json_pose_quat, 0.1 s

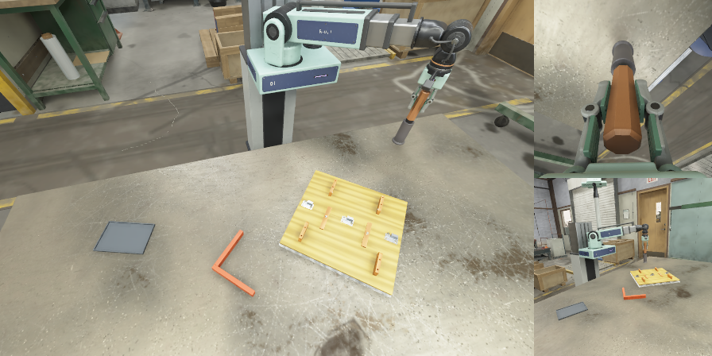R 452 375 166, 0 -1 -100, -78 -63 1, 28. Base. Camera 1029 -334 670, -61 16 -77, 26 96 -1
{"arm": {"position": [0.452, 0.375, 0.166], "rotation": [0.004, 0.903, -0.430, 0.002], "gripper": 0.028}, "base": [0.000, 0.000, 0.000]}

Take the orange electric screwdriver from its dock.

{"arm": {"position": [0.452, 0.375, 0.172], "gripper": 0.010}}
